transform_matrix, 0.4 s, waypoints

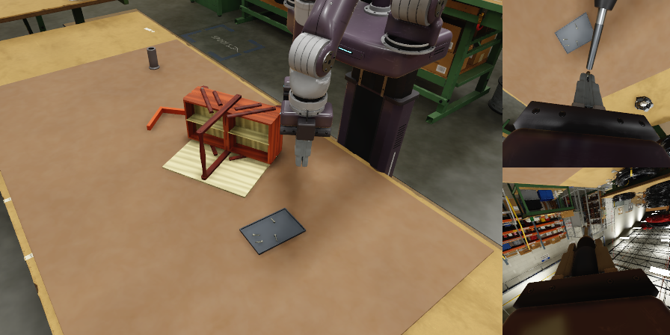R 383 168 301, 67 73 -13, -74 67 0, 34. L 482 277 292, -1 -1 -100, -74 67 0, 2. Base. Camera 944 729 802, -45 -62 -64, -80 59 0
right matrix: -0.090 -0.741 0.666 0.383 -0.097 0.672 0.734 0.168 -0.991 0.001 -0.132 0.301; gripper: 0.034
left matrix: -0.673 -0.740 -0.010 0.482 -0.740 0.673 -0.006 0.277 0.011 0.003 -1.000 0.292; gripper: 0.002
base: 0.000 0.000 0.000

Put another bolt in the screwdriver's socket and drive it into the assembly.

right matrix: -0.088 -0.739 0.668 0.383 -0.096 0.673 0.733 0.168 -0.991 0.000 -0.131 0.302; gripper: 0.000
left matrix: -0.673 -0.740 -0.010 0.481 -0.740 0.673 -0.006 0.275 0.011 0.003 -1.000 0.292; gripper: 0.000
